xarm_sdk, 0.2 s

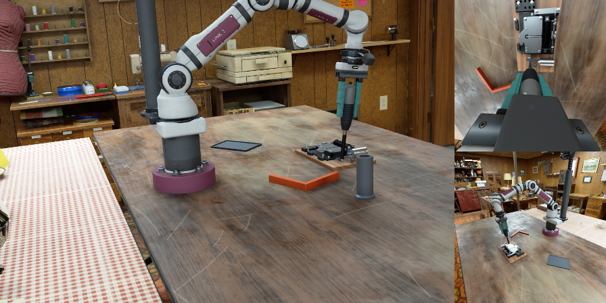R 467 -64 150, -14 -1 -99, 98 -10 -14, 32. Camera -315 -1402 450, 29 92 -25, 95 -32 -7
arm.set_servo_cartesian([466.7, -64.1, 150.3, -171.9, 1.5, 84.3])
arm.set_gripper_position(342)

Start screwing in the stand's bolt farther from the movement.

arm.set_servo_cartesian([466.6, -64.5, 149.4, -172.0, 1.8, 84.4])
arm.set_gripper_position(4)
